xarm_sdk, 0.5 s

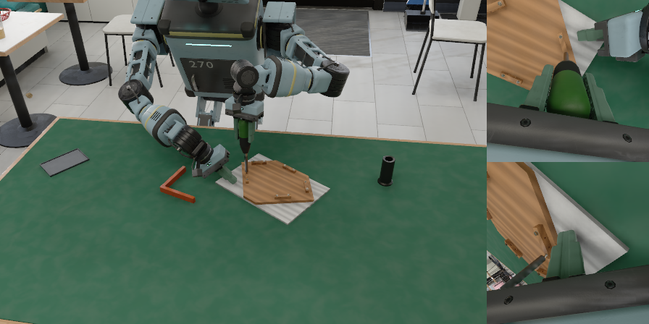R 555 152 781, -9 64 -76, 11 -76 -65, 0. L 522 190 931, 11 -2 -99, -30 -95 -1, 36. Base. Camera 1770 449 1752, -79 -17 -59, -18 98 -4
right.set_servo_cartesian([554.6, 151.8, 780.9, -139.8, 0.1, 8.1])
right.set_gripper_position(0)
left.set_servo_cartesian([522.3, 190.4, 930.9, -179.2, -6.1, -17.8])
left.set_gripper_position(280)
base.move(0.0, 0.0, 0.0)

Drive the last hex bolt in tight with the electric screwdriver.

right.set_servo_cartesian([553.8, 151.4, 774.9, -140.2, 0.4, 8.1])
left.set_servo_cartesian([523.0, 191.3, 923.9, -179.1, -6.1, -17.8])
left.set_gripper_position(175)
base.move(0.0, 0.1, 0.0)
